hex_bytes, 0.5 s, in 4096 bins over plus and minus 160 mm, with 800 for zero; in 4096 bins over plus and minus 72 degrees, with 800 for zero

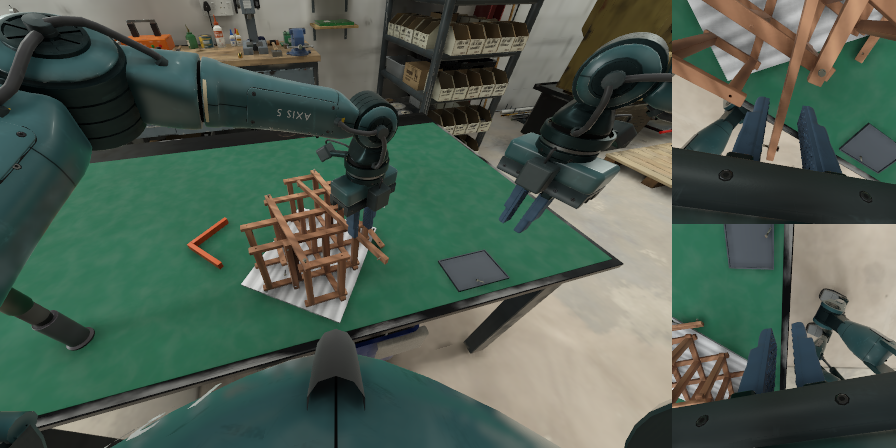R 290 277 288, 0 100 -1, 50 -1 -87, 16. L 48 347 341, 1 100 0, 79 -1 61, 28. Base. Head 0 45. Camera 550, 0 71 71, 100 0 0

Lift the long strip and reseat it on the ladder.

800800800800800800DAB7F180C94F800800800BEC800800800800800
